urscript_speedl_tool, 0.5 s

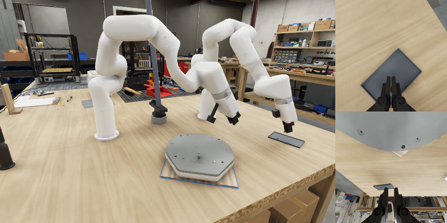R 295 300 745, 50 83 24, -43 0 90, 11. L 630 388 848, 35 93 -4, -5 -2 -100, 2. Camera 456, 1 34 94, 100 -2 0

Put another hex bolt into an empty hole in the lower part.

speedl(in_tool([0.001, 0.000, 0.012, 0.00, 0.00, 0.00]), a=5) # right
rq_move(222) # right
speedl(in_tool([-0.154, 0.055, -0.091, 0.00, -0.46, -0.32]), a=5) # left
rq_move(254) # left
